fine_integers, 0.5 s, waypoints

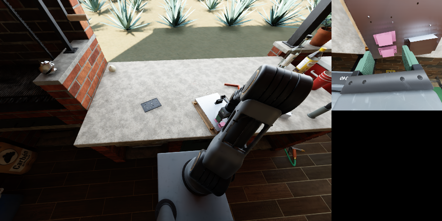R 375 -247 95, 0 0 -100, 25 -97 0, 70. Base. Head -4 54. Camera 13 162 716, 59 -4 -81, -7 -100 0
37528,-24728,9528,31157,3956,32,6988,0,0,0,-687,9433

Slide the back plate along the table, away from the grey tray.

39549,-24193,9671,31175,3962,43,7648,0,0,0,-708,9427
